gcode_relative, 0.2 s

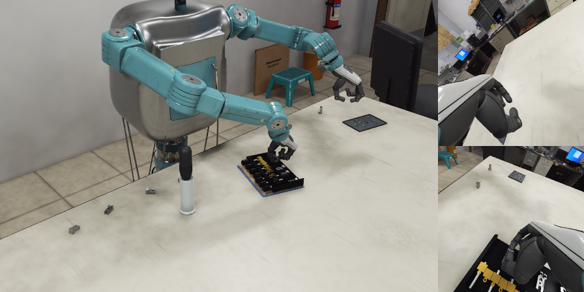R 451 97 24, -36 -12 -93, 33 91 -24, 0, tips 18 36 106, 19 56 108, 7 45 63. L 501 401 161, 0 0 -100, -77 -64 1, 6, tips 18 -32 106, 18 -63 108, 6 -44 74. Base. Camera 1329 -959 823, -65 59 -48, 67 74 0

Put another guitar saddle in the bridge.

T1 G91 G1 X0.0 Y0.1 Z-5.2
T2 G91 G1 X0.0 Y0.0 Z0.0 A0.0 B0.0 C0.0 S6.7
